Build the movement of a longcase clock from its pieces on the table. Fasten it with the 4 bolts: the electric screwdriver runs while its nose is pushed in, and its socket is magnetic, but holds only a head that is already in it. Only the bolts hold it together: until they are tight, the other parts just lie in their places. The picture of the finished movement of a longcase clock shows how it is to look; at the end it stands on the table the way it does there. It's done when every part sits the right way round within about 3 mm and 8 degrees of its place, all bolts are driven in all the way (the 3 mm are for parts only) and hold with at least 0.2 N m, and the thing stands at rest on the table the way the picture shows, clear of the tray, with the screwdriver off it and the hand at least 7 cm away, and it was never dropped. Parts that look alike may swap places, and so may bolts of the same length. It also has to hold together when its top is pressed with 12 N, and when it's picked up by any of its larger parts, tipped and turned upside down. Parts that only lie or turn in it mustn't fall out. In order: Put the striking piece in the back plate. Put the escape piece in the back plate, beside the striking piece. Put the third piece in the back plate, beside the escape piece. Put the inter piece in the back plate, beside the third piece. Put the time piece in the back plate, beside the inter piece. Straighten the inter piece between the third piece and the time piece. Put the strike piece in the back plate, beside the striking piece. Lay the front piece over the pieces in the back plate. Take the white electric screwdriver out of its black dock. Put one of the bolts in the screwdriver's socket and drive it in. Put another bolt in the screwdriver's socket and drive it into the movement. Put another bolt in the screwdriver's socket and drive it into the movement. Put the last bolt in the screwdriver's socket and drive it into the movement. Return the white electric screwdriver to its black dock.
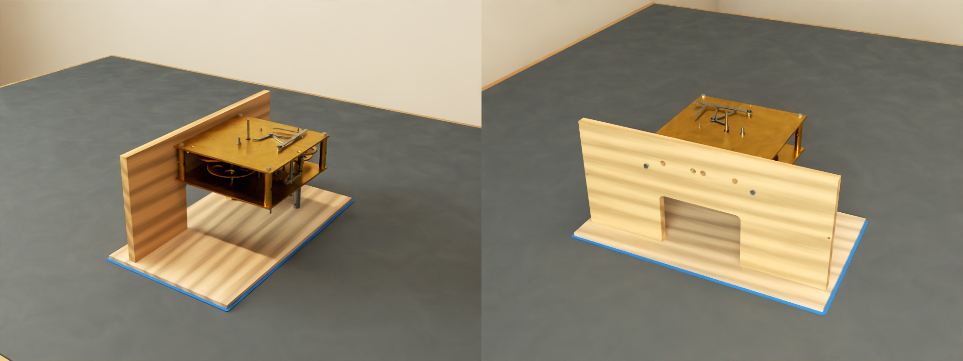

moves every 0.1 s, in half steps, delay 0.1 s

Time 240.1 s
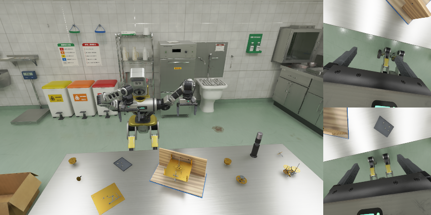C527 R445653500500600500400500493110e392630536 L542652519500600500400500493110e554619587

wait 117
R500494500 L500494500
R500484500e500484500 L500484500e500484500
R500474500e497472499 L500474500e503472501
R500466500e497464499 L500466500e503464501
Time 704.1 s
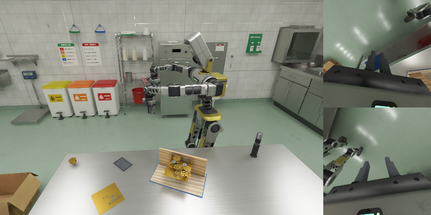C527 R481659659501600500417501557045e532610709 L472679578501600499573499432013e519609527

R489500481500496500500 L501500478500496500500 B500500466
R488500479500496500500 L501500478500496500500 B500500471
R488500479500494500500 L501500478500494500500 B500500477
R489500481500494500500 L503500477502494499500 B500500483
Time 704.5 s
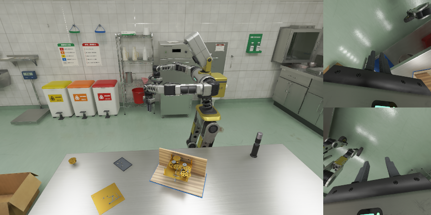C527 R486659667501600500422501563045e541611713 L471679587501600499567499426013e513609531

R487498482501496502500 L503500477502494499500 B500500489
R486498480501496502500 L501500478500496500500e502490480 B500500494
R488500479500494500500 L501500478500496500500 B502500498
R490502483 L500500481500496500500 B507500500
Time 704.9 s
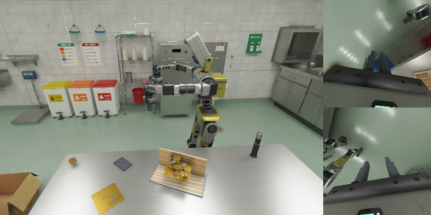C527 R486658667500600500422500563045e541611713 L471679587501600499568499426013e511608529

R491502489500498500500 L499502487500496500500 B513500501
R494502494 L499502494 B519500501
B525500500
B531500500
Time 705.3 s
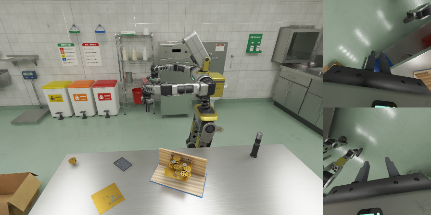C527 R479659664500600500421500561045e533611711 L466679583501600499570499428013e506608526

B537500500
B542500500
B546500500
B551500500
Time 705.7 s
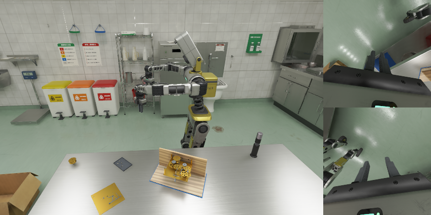C527 R463659663500600500421500561045e517611710 L450679583501600499570499428013e490607526

B555500501
B559500501
R497500499 L499500498 B562500500
L500500500 B565500500
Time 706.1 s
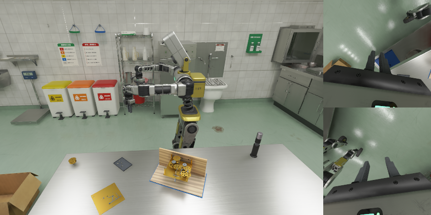C527 R439659662500600500420500561045e493611709 L426679581501600499570499428013e466607524

R500500500 B567500501
R500500500 B569500501
L499500498 B571500500
L500500500 B572500500
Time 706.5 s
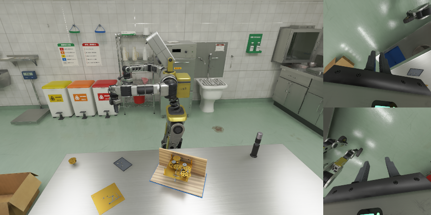C527 R409659660500600500420500560045e463611707 L396679580501600499570499428013e436607523

B571500501
L500500500 B571500501
B571500500
B570500500
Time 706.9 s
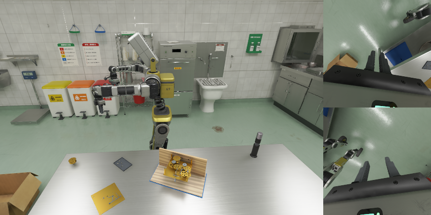C527 R377659658500600500420500560045e431611706 L364679578501600499570499429013e404607521

B567500501
B565500501
L502500499 B562500500
L500500500 B559500500
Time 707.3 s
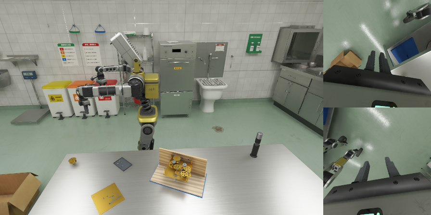C527 R346659657500600500420500560045e400611704 L334679576501600499570499429013e374607519

B556500501
B552500501
B547500500
L501500502 B542500500
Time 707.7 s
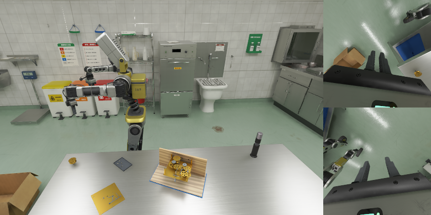C527 R321659655500600500420500560045e375611703 L308679575501600499570499429013e349608518

B537500500
B531500500
B526500500
B520500501
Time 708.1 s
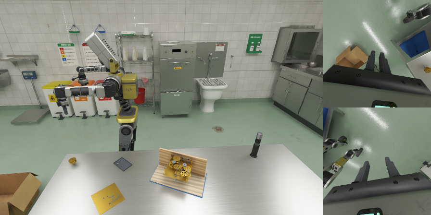C527 R304659654500600500420500560045e358611702 L291679574501600499570499429013e332608517

B514500500
B508500500
B502500502
R500500496500498500500 L501498495 B500500508
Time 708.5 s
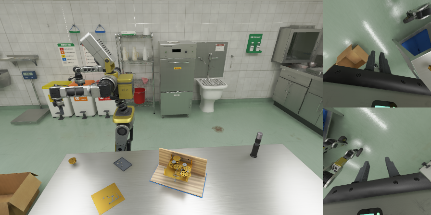C527 R297659654500600500420500560045e351611701 L285679574501600499570499429013e325608517

R493500485500496500500 L503498482500496500500 B500500517
R484500474500494500500 L501500471500494500500 B500500528
R480500467500492500500 L503502466500492500500 B500500538
R483498464500492500500 L508500463500492500500 B500500547
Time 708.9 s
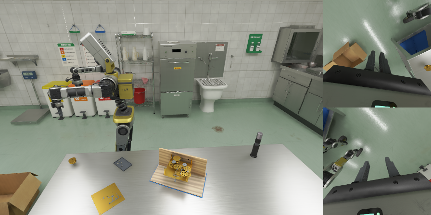C527 R293659645500600500416501554045e343611696 L286679564501600499575499434013e330607510

R485498464500492500500 L509500464500492500500 B500500555
R488500468500492500500 L509500469500492500500 B500500562
R491500470500492500500 L510500473500492500500 B500500567
R496500474501494502500 L510500478500494500500e510492482 B500500572
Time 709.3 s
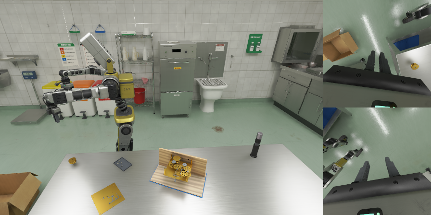C527 R282659617501600500406501533045e321612677 L294679537501600499588499453013e347607491

R497500479501496502500 L510500482500496500500 B500500575
R499500482500496500500 L510500485500496500500 B500500577
R500502488 L508502490 B500500578
R500500493 L504500495 B500500577
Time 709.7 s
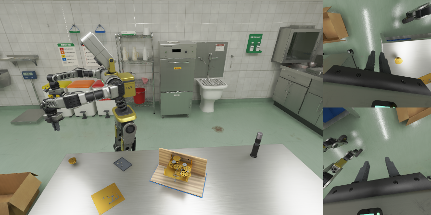C527 R278659582501600500400501507045e300611650 L311679508501600500598499479013e373606476

R500500500 L500498500 B500500574
R500498507 L496498505 B500500571
R497500514500502500500 L491500508500502500500 B500500566
R496500516500504500500 L487500510500504500500 B500500559
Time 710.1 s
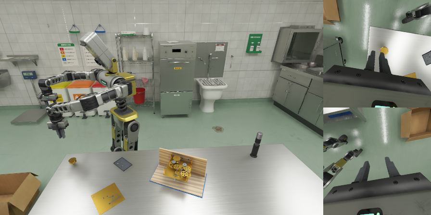C527 R282659552501600500401501483045e288611623 L332679487501600500600499502013e400606471

R494500520500504500500 L482500513500506500500 B500500552
R490500527500506500500 L477500516500506500500 B500500544
R488500531500508500500 L475500517500506500500 B500500534
R487500533498508501500 L472500519500508500500 B500500524
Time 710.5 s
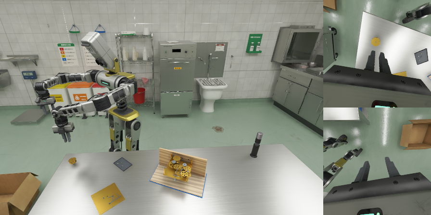C527 R288659536500600501404501470045e283611607 L345679478501600500599499515013e415607472

R487500536500508500500 L469500519499508498500 B500500514
R485500537500508500500 L467500520499508498500
R486500534500508500500 L471500518500508500500
R489500525500506500500 L479500515500506500500
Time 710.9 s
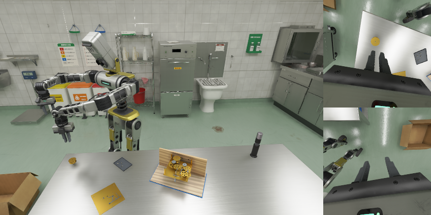C527 R287659537500600500404500472045e282611609 L344679479501600500599499514013e413608476

R494500513 L488500507
hold
R501500502
L500500500
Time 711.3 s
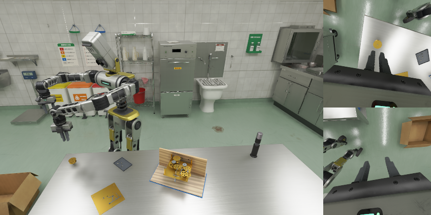C527 R285659541500600500403500474045e282611613 L341679481502600500599498511013e410608478

hold
hold
hold
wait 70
L500500500500492500500
